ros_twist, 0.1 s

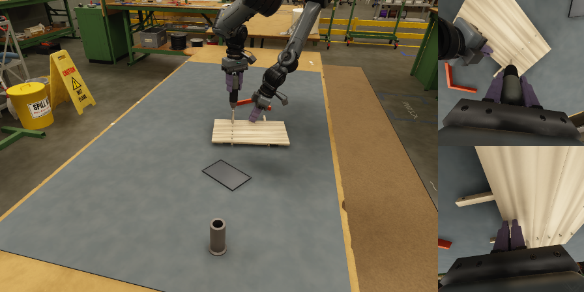R 261 -88 38, 37 9 -93, -23 97 0, 8. L 338 -36 192, 0 0 -100, 68 73 0, 35. Base. Camera 83 1053 626, 24 -81 -54, -96 -28 1

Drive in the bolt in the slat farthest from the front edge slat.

right_twist: {linear: {x: 0.011, y: -0.002, z: -0.023}, angular: {x: 0.00, y: 0.00, z: 0.00}}
right_gripper: {position: 0.009}
left_twist: {linear: {x: 0.003, y: 0.000, z: -0.010}, angular: {x: 0.00, y: 0.00, z: 0.00}}
left_gripper: {position: 0.024}
cmd_vel: {linear: {x: 0.000, y: 0.000}, angular: {z: 0.00}}
